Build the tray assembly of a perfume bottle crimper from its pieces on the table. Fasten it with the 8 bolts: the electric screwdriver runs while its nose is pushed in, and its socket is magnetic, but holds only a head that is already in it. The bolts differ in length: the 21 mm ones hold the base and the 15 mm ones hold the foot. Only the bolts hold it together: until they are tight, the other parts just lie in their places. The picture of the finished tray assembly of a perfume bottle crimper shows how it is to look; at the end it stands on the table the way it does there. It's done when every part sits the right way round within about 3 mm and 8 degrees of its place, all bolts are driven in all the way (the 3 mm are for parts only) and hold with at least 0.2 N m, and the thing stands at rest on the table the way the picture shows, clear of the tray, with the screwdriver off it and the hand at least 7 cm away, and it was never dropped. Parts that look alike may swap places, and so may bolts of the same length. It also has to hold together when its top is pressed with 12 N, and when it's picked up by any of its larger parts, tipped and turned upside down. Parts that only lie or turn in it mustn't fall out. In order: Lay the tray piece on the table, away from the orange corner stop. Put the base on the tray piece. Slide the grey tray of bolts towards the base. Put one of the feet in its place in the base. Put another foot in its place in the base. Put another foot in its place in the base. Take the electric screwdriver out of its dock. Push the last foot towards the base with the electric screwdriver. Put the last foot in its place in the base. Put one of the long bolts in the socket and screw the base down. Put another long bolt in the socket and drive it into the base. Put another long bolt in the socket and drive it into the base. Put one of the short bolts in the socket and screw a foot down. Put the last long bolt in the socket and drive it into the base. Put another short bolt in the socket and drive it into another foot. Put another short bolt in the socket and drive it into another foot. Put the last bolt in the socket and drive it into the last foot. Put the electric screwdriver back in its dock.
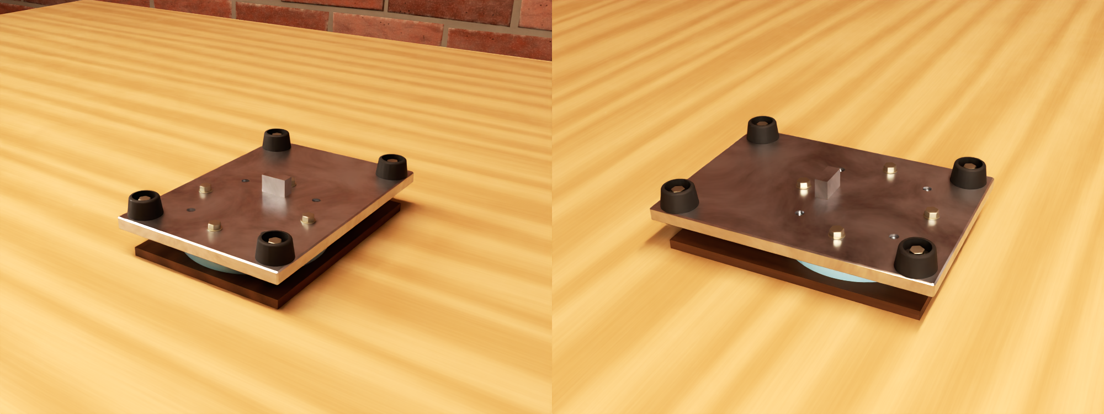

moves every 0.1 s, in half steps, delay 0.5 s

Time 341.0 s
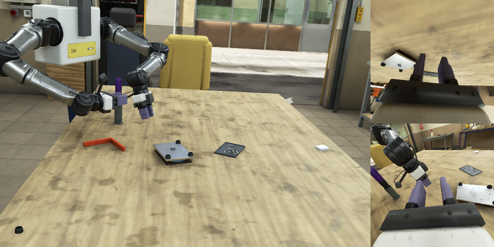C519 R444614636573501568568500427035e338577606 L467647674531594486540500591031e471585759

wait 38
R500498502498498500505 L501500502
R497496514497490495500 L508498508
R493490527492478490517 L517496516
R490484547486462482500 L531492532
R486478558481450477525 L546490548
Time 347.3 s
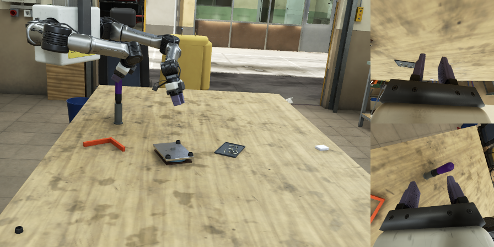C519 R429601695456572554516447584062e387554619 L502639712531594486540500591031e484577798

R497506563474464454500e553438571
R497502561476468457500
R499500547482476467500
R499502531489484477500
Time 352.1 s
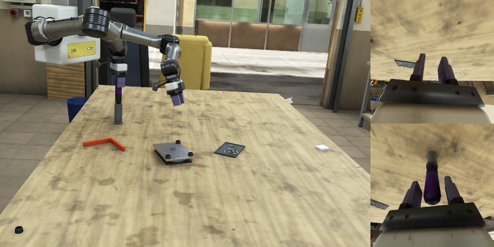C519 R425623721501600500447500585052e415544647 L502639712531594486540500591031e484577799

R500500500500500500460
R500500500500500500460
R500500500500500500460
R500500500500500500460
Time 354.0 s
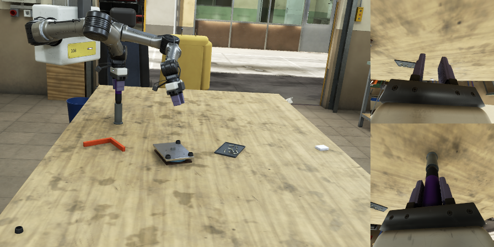C519 R425625722501600501447500585032e415544647 L502639712531594486540500591031e484577799

R502426500
R502444499
R500462498
R500480500
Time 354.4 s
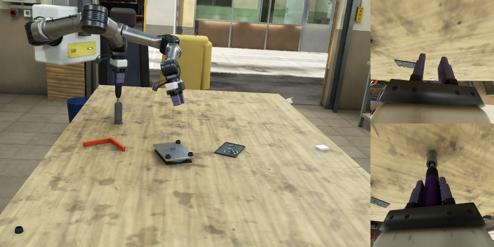C519 R425611722501600501447500585032e411534646 L502639712531594486540500591031e484577799

hold
hold
hold
hold
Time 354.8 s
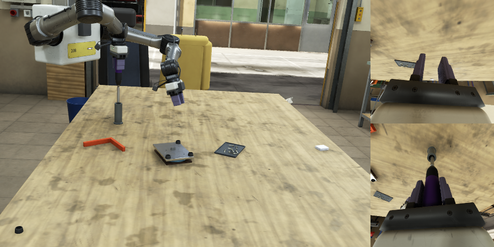C519 R425598721501600501447500585032e408527644 L502639712531594486540500591031e484577799

hold
hold
hold
hold
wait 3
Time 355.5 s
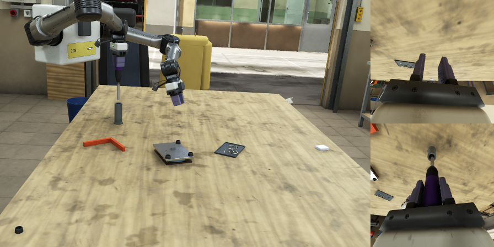C519 R425596722501600501447500585032e407527644 L502639712531594486540500591031e484577799

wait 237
R501498494500502498500 L500494500
R502498482501504496500 L500486500
R503498462503506495500 L500468498
R507500440504508491500 L500448498
R512500418507512487500e430508427 L500428500e507458506
R513500404508516485500 L500414500
R513500396508518483500 L500414500
R512502394507518481500 L498422500
R513502396507518481500 L500440500
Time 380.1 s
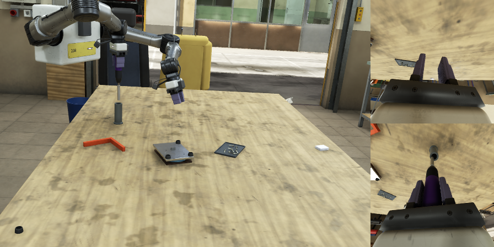C519 R426596716504600502450500586032e401528637 L502635712531594486540500591031e485574799

R515500397506518483500e398528446 L500460500
R516500395506518483500 L500478500
R513498396505516481500
R511500396505516481500
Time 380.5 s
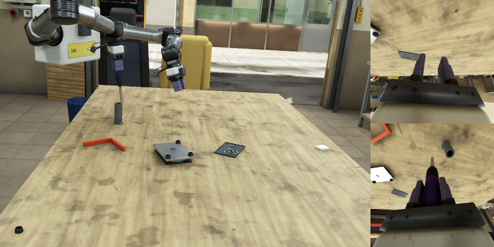C519 R428597695516598507460500592032e381533620 L502617712532594486541500591031e485565801

R514502394505518481500e415530479 L500500500
R516502393503518480500
R516500393501518480500
R514500394502518482500
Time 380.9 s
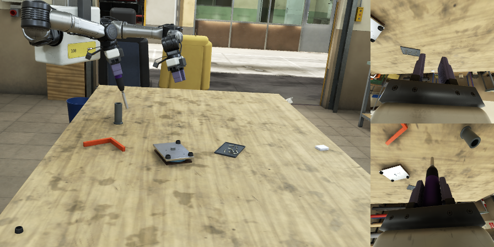C519 R431597673530595509472500596032e360540610 L502610712531594486541500591031e486563801

R514498394503518480500
R514498394501516480500
R514498394499516479500
R516498395499518479500e469512501
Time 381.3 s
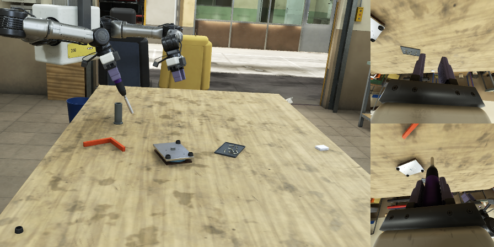C519 R434598650545589506485501599032e343547606 L502610712531594486541500591031e486562801

R516498395499518479500
R514498392499518481500
R512500392499518481500
R512498392497518479500
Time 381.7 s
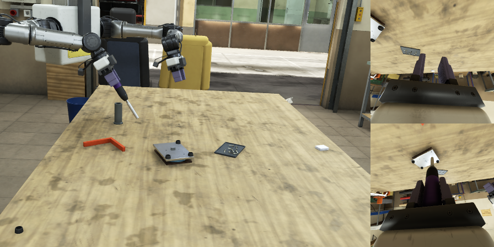C519 R437598628557582501497501600032e332552605 L502610712531594486540500591031e486562801

R514498394497518479500
R510496393497516479500
R502496393495516480500e502504500
R487494394495518480500
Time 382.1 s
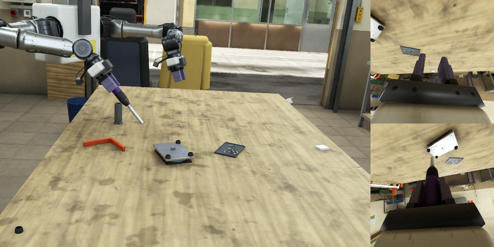C519 R439599605567573492511501599032e328555605 L502610712531594486540500591031e486562801

R476492397495518480500
R463494400495518480500
R456494403493518480500
R454494404493518480500
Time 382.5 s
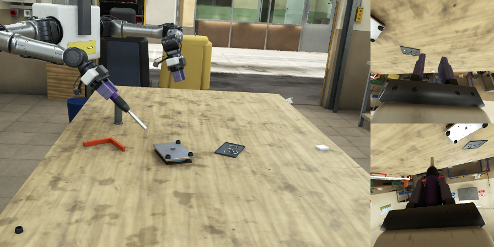C519 R441599582576563482523501597032e328557605 L502610712531594486540500591031e486562801

R454494404492518482500
R454494402490518481500
R454494404490516481500
R455494408492516484500
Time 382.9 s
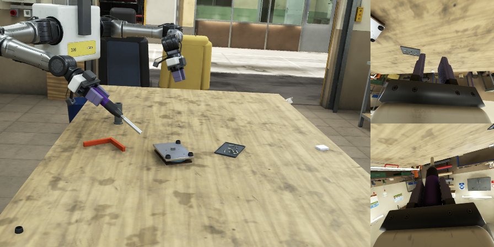C519 R434599561580551469536501593032e325559606 L502610712531594486540500591031e486562801

R459496418491516485500
R467496434493512488500
R477498453494508490500
R488498474498504493500
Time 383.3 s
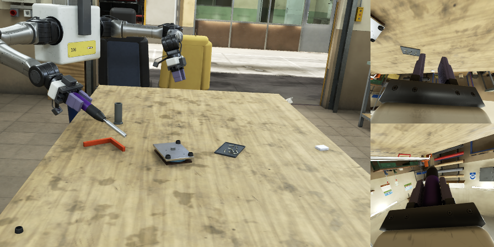C519 R424598540582537456547501588032e323564606 L502610712531594486540500591031e486562801

hold
hold
hold
hold
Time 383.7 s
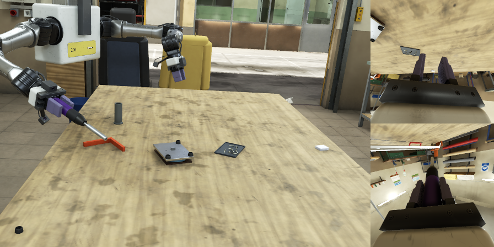C519 R415597524580527446556501583032e325572607 L502610712531594486540500591031e486562801

hold
hold
R500504498 L500508498
R500518498 L500520498e500520500
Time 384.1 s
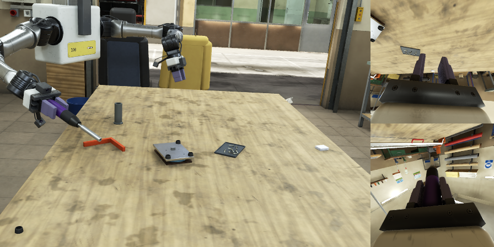C519 R415597522579526445557500582032e325573607 L502610712531594486540500591031e486562801

R500532500498502500500 L500534500
R500544502e498548500 L500544502e500546500
R500550500499500498500e498558500 L502552500e500558500
R502564500e499570498 L500564498e500568500
R500560498e497568497 L500564498e502566500
R500568498e495572495 L500568500e502570500
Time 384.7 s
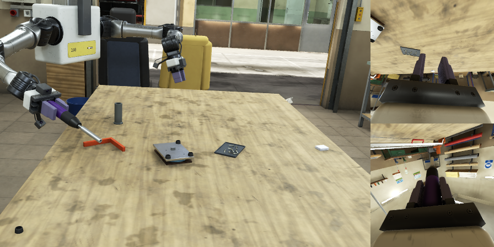C519 R415600522579526445557500582032e326576607 L502613712531594486541500591031e486566800

R500568498e493572494 L500570500e502570500
R500564500e490568491 L500566500e504566501
R500558498e488564489 L500560498e504562499
R500550498e488558489 L500552498e504554499
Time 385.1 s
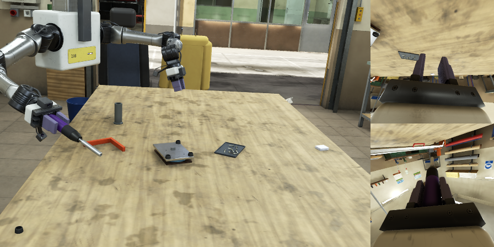C519 R415612522579525444557500582032e326590607 L502625712531594486541500591031e485579800

R502540499e487548486 L500542498e506544500
R502528499e487534486 L500530500
R500514498e487522486 L500516500
Re488510489 Le504504499
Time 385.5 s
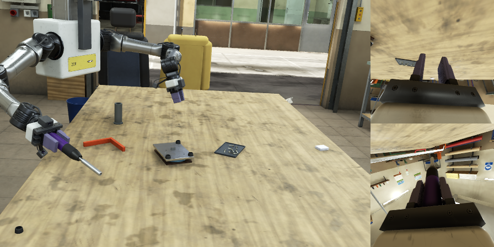C519 R414627523579525444557501582032e327603608 L502639712531594486540500591031e485593801

L500500498
hold
hold
hold
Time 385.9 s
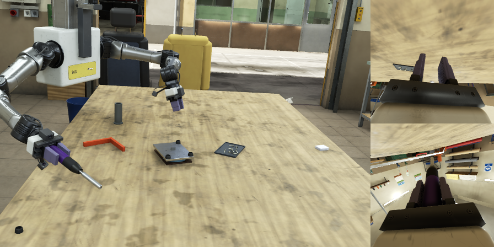C519 R415635523579525444557500582032e327611608 L502647712531594486540500591031e485601801

hold
hold
hold
hold
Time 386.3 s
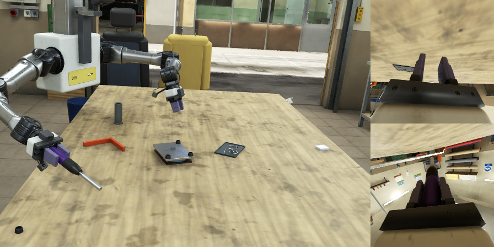C519 R414635522579525444557500582032e326611607 L502647712531594486540500591031e485600801

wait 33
R498498493
R492498484500502500500
R482500467500506500500
R469498449500508498500
R457500432499512498500
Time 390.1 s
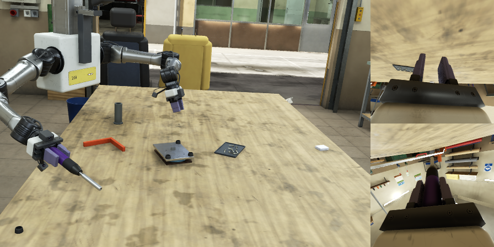C519 R415635522579525444557500582032e326611607 L502648712531594486540500591031e485600801

R446502419498514500500
R432506423500516500500
R418508439500518498500
R404514462499520498500
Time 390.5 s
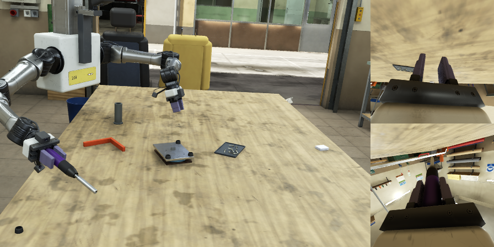C519 R411636516577526442560500580032e329613607 L502648712531594486540500591031e485600801

R396518487498520500500
R394520505500518502500
R397522516500514502500
R422530516498512500500
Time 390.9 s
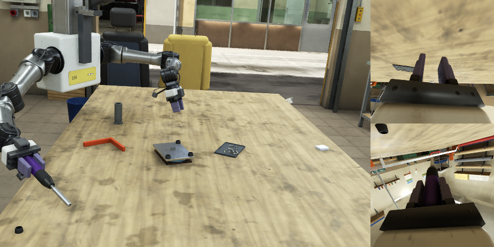C519 R397637501571526434568499573032e340615607 L502647712532594486540500591031e485600801

R452544511498508500500
R478548505500504500500
R491538502
R496520499
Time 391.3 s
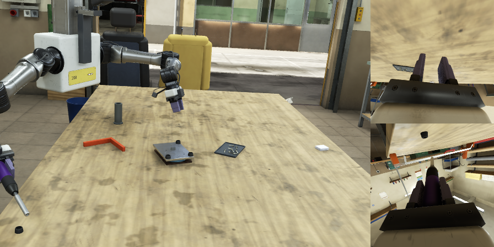C519 R375642501561526425577500563032e320615609 L502648712531594486541500591031e485600801

hold
hold
R502498499
hold
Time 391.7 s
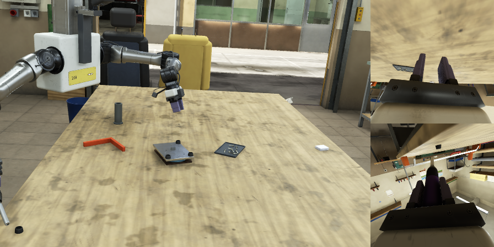C519 R368651503558526423580501560032e315620611 L502648713531594486540500591031e485600801

hold
hold
hold
hold
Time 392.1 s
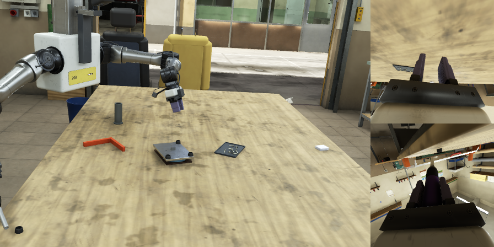C519 R368652503558526423580501560032e315621612 L502648712531594486540500591031e485600801

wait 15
R500498498
R500502498
R500506498
R500514498
R502520499
R506520501
R509516504498500500500
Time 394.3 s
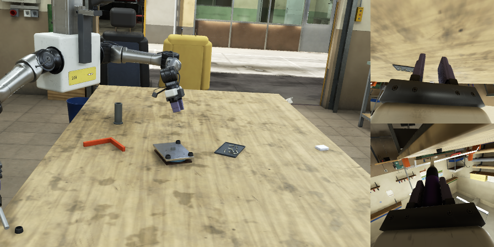C519 R368652503558526423580501560032e316621612 L502648712531594486540500591031e485600801

R510508509
R514500512
R517496513
R523498516499496498500
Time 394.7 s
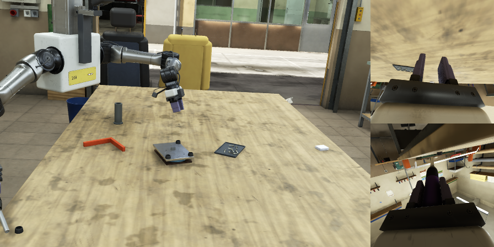C519 R368656503558526423580501560032e318624612 L502648712531594486540500591031e485600801

R532498522499492498500
R536498528500490500500
R541496533500488500500
R545498536500484500500
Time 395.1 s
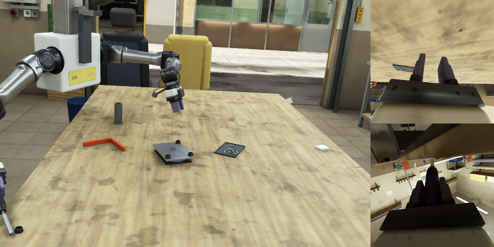C519 R371657505558525423580501560032e316625613 L502648712531594486540500591031e485600801

R546498538498480500500
R543498542498480500500
R541498541500478498500e494494500
R536498538500474498500
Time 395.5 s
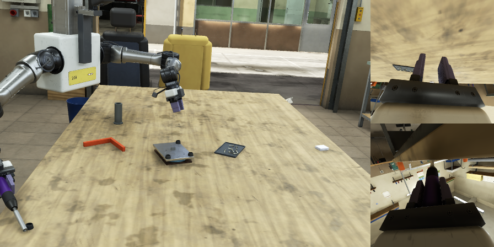C519 R378657510562525426576501564032e314625613 L502648712531594486540500591031e485600801

R530496530500476500500
R524498527498482500500
R516498518498488500500
R508500510
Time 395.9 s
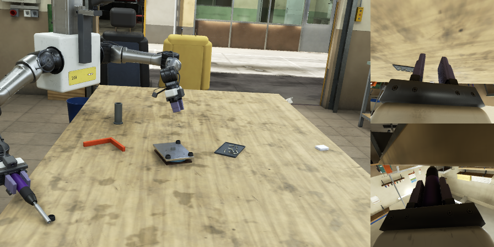C519 R387657519572525435567501574032e313625614 L502648712531594486540500591031e485600801

R501496502500498498500
R500498500
hold
hold
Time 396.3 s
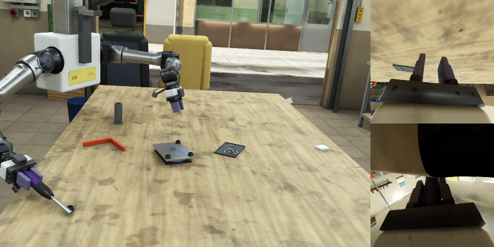C519 R393657525581525447554501584032e313624614 L502648712531594486540500591031e485600801

hold
hold
hold
hold
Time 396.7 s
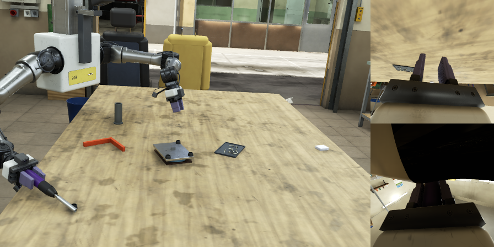C519 R393657526582525449553501585032e313624614 L502648712531594486540500591031e485600801

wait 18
R499496504500498500500
R498496510498494500500
R499496520498490500500
R503500530500486500500
R511498538500480500500
R520498542500474498500
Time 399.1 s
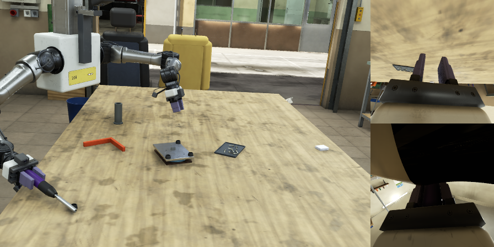C519 R393657526582525449553501585032e312624614 L502648712531594486540500591031e485600801

R521498540499468498500
R519498540499466498500
R515498539500464500500
R513498538500464500500
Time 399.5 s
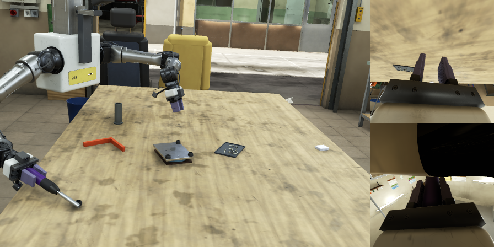C519 R394657532587526458544501590032e309623614 L502648712531594486541500591031e485600801

R511498532500466500500
R508500525500470498500
R504498517500478498500
R501500513500488500500
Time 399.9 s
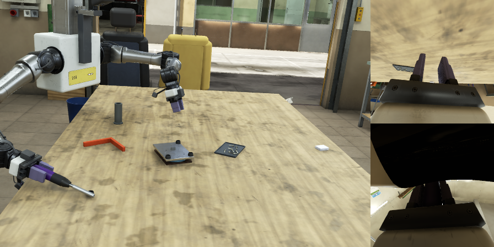C519 R398657541595525480520501598032e311624614 L502648712531594486540500591031e485600801

R501498504498494500500
R500498500
R500498498500500498500
hold
